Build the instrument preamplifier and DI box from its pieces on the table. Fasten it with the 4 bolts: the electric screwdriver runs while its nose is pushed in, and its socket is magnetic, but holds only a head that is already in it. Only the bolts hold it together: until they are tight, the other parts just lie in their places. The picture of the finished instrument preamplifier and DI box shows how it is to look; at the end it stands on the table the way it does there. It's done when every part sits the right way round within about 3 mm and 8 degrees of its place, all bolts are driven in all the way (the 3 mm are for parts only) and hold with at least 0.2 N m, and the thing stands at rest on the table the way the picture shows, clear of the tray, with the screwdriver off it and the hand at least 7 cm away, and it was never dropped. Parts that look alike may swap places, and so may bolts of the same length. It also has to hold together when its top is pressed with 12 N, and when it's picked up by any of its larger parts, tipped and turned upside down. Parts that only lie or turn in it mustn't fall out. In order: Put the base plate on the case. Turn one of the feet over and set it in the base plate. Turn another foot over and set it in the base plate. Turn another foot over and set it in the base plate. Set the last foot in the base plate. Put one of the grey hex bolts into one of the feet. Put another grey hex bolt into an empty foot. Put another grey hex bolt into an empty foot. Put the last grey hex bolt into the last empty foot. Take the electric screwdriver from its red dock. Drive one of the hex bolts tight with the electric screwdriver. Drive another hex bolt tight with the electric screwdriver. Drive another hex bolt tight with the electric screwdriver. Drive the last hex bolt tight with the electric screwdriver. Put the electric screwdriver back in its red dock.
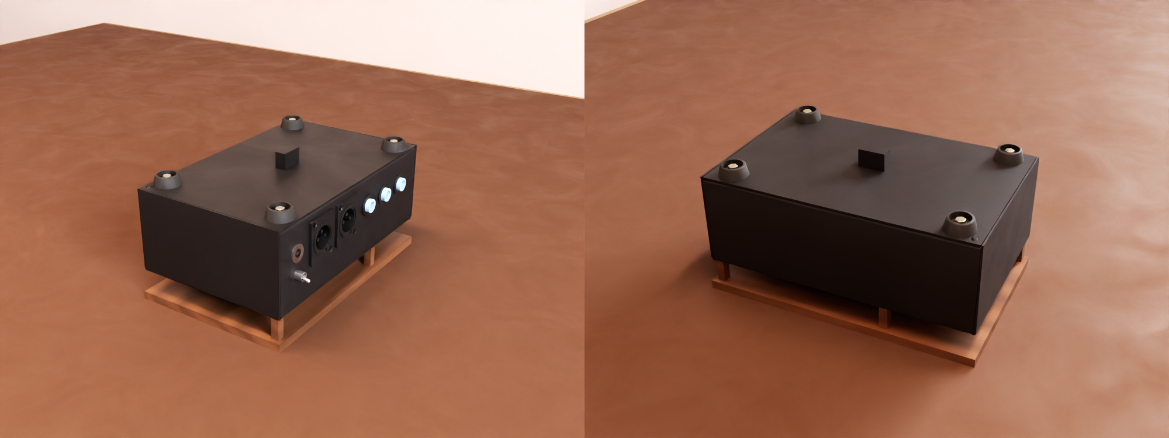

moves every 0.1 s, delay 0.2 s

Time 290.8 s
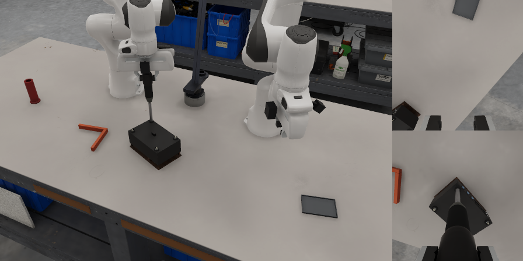C538 R454663529501600501600499505037e420569635 L559653441500600501514500401032e582568554

hold
hold
R499504500
hold
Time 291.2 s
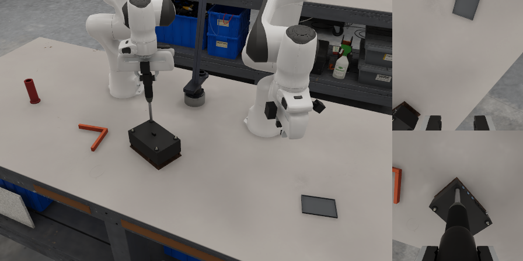C538 R454663529501600501600499505037e420569635 L559653441500600501514500401032e582568554

hold
R500504501
hold
hold
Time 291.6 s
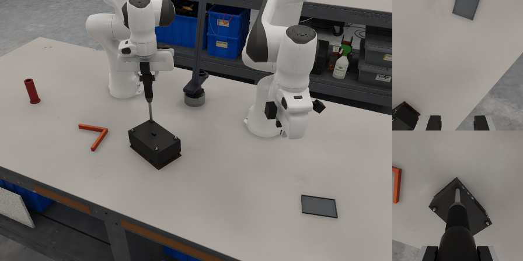C538 R453663529501600501600499506037e420569634 L559653441500600501514500401032e582568554

hold
hold
hold
hold
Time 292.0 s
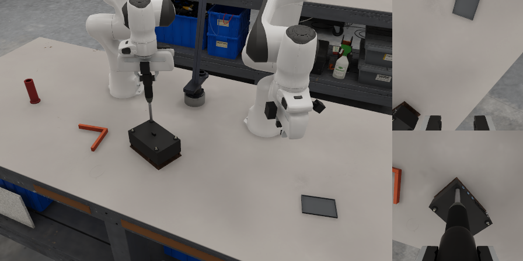C538 R454663529501600501600499505037e420569635 L559653441500600501514500401032e582568554

hold
hold
hold
hold
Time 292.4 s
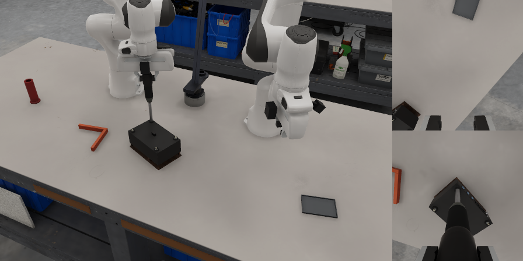C538 R454663529501600501600499505037e420569635 L559653441500600501514500401032e582568554

hold
hold
hold
hold
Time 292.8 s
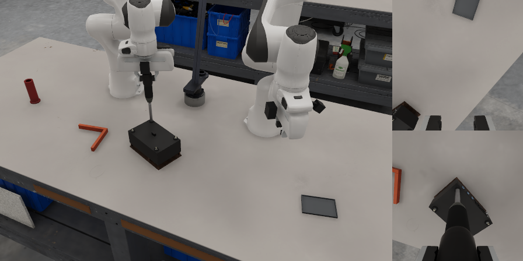C538 R454663529501600501600499505037e420569635 L559653441500600501514500401032e582568554

hold
hold
hold
hold
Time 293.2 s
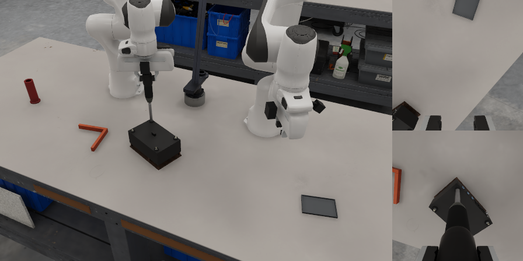C538 R454663529501600501600499505037e420569635 L559653441500600501514500401032e582568554

hold
R500503501499500500500
R501501504498500501500
R500499506497500500500
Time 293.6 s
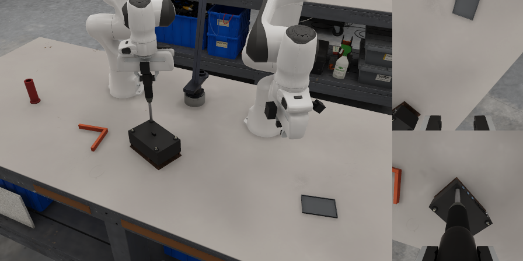C538 R454663529501600501600499505037e420569635 L559653441500600501514500401032e582568554

R492499505497499495500
R488499500500500492500
R491500490507500494500
R501501483510500500500
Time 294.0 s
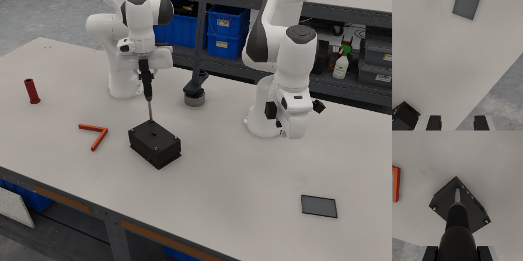C538 R452662530505600497600495506037e419570639 L559653441500600501514500401032e582568554

R510505484509500506500
R517507493503500510500 L500500500
R517506505496500510500
R511502514490500506500
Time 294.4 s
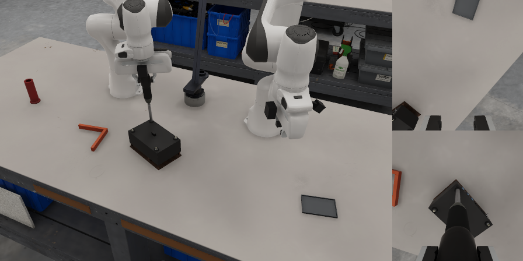C538 R453663525501600510600498505037e419568627 L559653441500600500514500401032e582568555

R500499519488500500500 L500500500
R490499517490501494500
R483504508496502489500
R483506497503500489500
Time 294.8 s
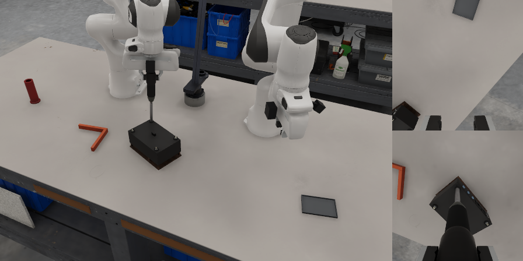C538 R456662530496600496600504507037e420569634 L559653441500600501514501401032e582568554

R488505487509500493500
R498503483512501499500 L500500500
R508500484510502505500
R515499492505501509500
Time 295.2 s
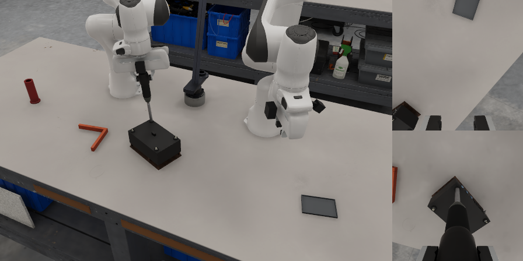C538 R450663528508600502599492507037e417569636 L559653441500600500514500401032e582568554

R518503503499500510500
R514507512493500508500
R505506518489500502500
R493503518490500495500
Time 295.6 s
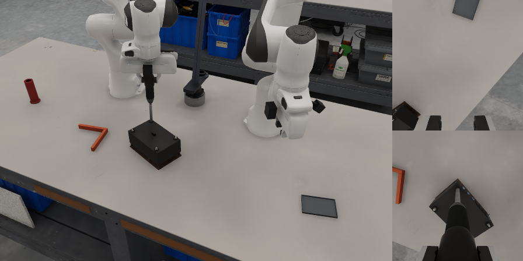C538 R456663526495600506600505506037e419568626 L559653441500600500514500401032e582568554

R484500512494501490500
R482499502501501489500
R486503491508501491500
R494507484511500496500
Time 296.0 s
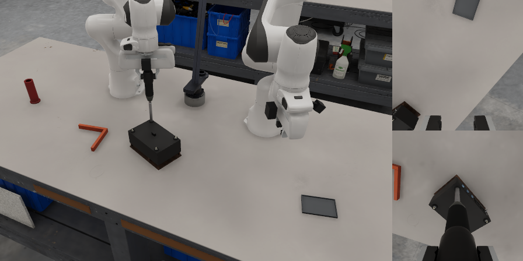C538 R453662531503600494600497506037e418570640 L559653441500600501514501401032e582568554

R505506483512500503500
R513502489508501508500
R518499500501501511500
R515499510494501509500
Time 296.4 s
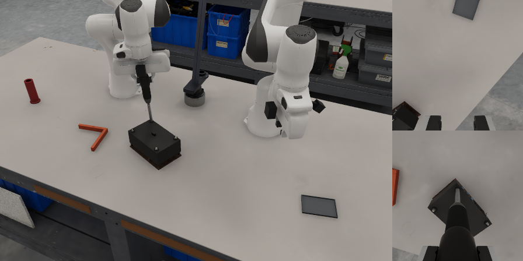C538 R452663525504600508600496506037e417568629 L559653441500600500514500401032e582568555

R508504518490500504500
R497506518490500497500
R487505513493499491500
R482502504499500489500
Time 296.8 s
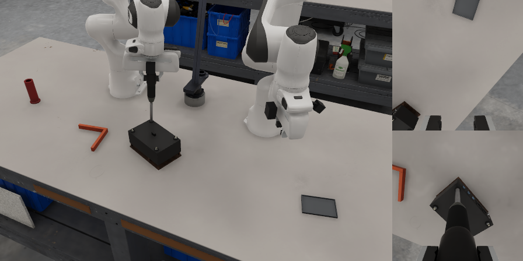C538 R457663530494600498600506506037e419569631 L559653441500600501514501401032e582568554

R483498493506502490500
R491498485511501495500
R501504482512501501500
R511506486508500507500
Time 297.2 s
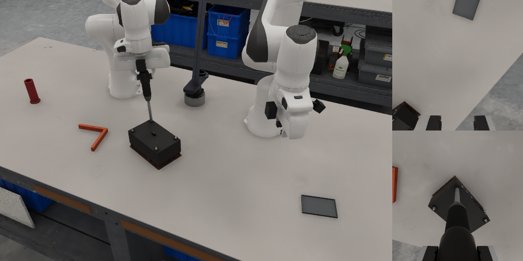C538 R450662529508600499599492506037e415570638 L559653441500600501514500401032e582568554

R517506496502500511500
R517502506496500510500
R510499515490500506500
R500499519488500500500
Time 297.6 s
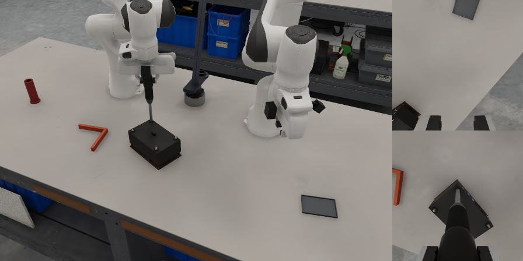C538 R455663526497600508600503506037e417568625 L559653441500600500514500401032e582568555

R489503516491500493500
R482506507497500489500
R482505495504500489500
R489502486509501494500
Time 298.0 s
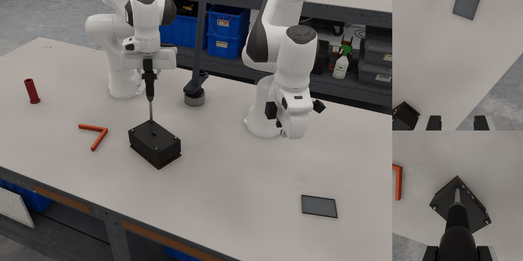C538 R454663532501600494600499506037e416570638 L559653441500600501514501401032e582568554

R499498482512502500500
R509496484509501506500
R517497493504500510500
R516497500499499510500
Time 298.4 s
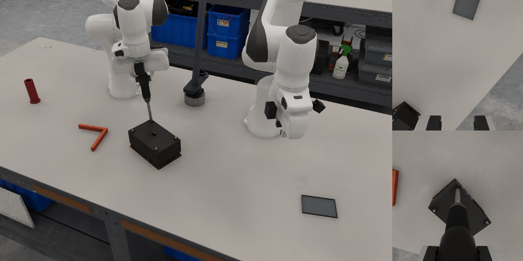C538 R451662526506600507600493505037e415568631 L559653441500600500514500401032e582568555

R508496504497499504500
R499496504497500499500
R496495504497500497500
R496495504497500497500
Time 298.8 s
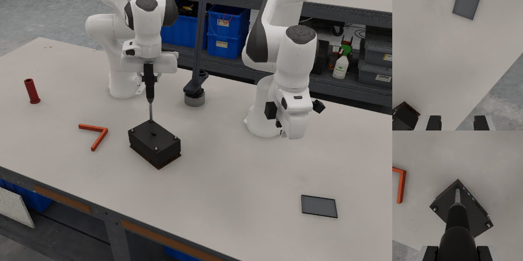C538 R456662526496600507600503506037e417568626 L559653441500600501514500401032e582568554

R496494504497500497500
R497495504498500497500
R498497502499501499500
hold
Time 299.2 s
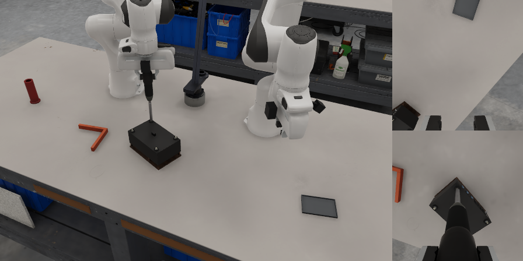C538 R454661528501600502600499506037e416568632 L559653441500600501514501401032e582568554

hold
hold
hold
hold
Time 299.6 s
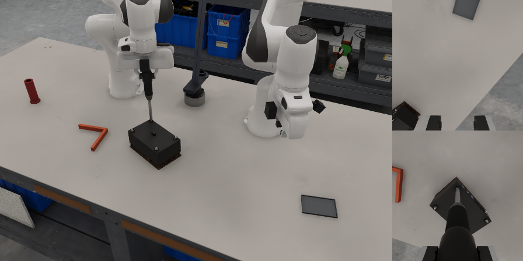C538 R454660528501600502600499505037e416569633 L559653441500600501514500401032e582568554

hold
hold
hold
hold
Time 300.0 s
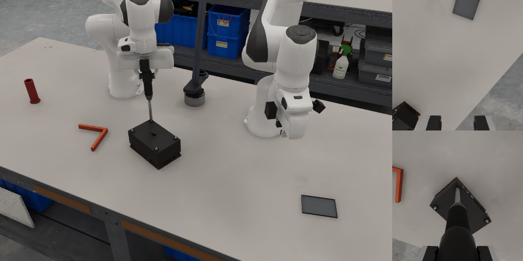C538 R454660528501600502600499505037e416569633 L559653441500600501514500401032e582568554

hold
hold
hold
hold
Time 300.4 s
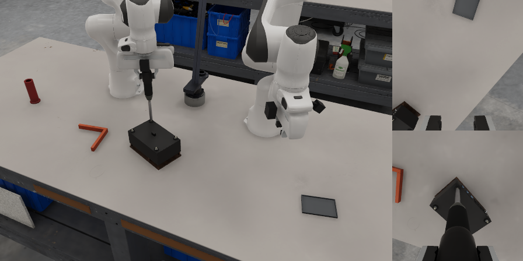C538 R454660528501600502600499505037e416569633 L559653441500600501514500401032e582568554

hold
hold
hold
hold
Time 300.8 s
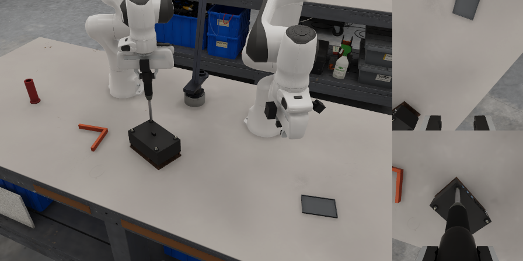C538 R454660528501600502600499505037e416569633 L559653441500600501514500401032e582568554

hold
hold
hold
hold
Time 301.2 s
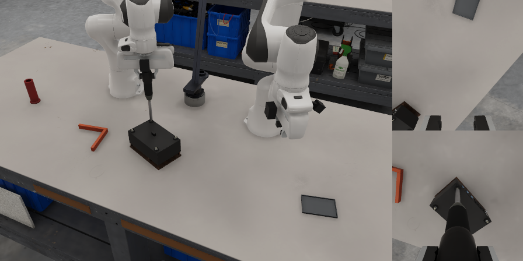C538 R454660528501600502600499505037e416569633 L559653441500600501514500401032e582568554

hold
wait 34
R500493500
R501487500
R506483494500506500500
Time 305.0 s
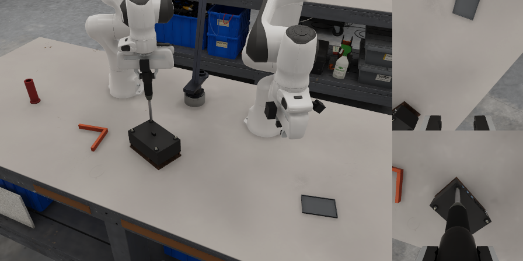C538 R454660528501600502600499505037e416569633 L559653441500600501514500401032e582568554

R513483486500513500500
R519488478500521500500
R524495473500527500500
R526500470500530500500
